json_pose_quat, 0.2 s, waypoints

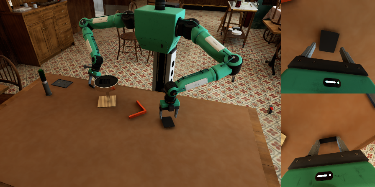R 444 -405 24, 40 -11 -91, -25 -97 0, 59. L 538 309 62, 0 0 -100, -61 79 0, 86. Base. Camera 1378 573 864, -71 -39 -59, -48 88 0
{"right": {"position": [0.444, -0.405, 0.024], "rotation": [0.029, 0.969, -0.123, 0.211], "gripper": 0.059}, "left": {"position": [0.538, 0.309, 0.062], "rotation": [0.003, -0.322, 0.947, 0.001], "gripper": 0.086}, "base": [0.000, 0.000, 0.000]}

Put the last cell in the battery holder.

{"right": {"position": [0.445, -0.404, 0.030], "gripper": 0.049}}
